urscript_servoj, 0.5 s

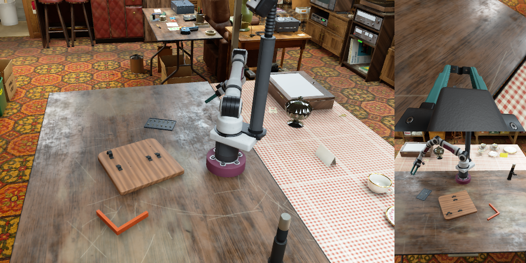R joints 160 64 75 55 52 -134, -466 -343 31, -3 -71 -70, -100 4 0, 40. Camera 1142 506 932, -74 -42 -52, -51 86 3
servoj([2.7848, 1.1214, 1.3042, 0.9598, 0.9083, -2.3377])
rq_move(127)

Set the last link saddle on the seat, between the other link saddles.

servoj([2.7155, 0.9914, 1.3946, 0.9048, 0.9317, -2.1735])
rq_move(152)
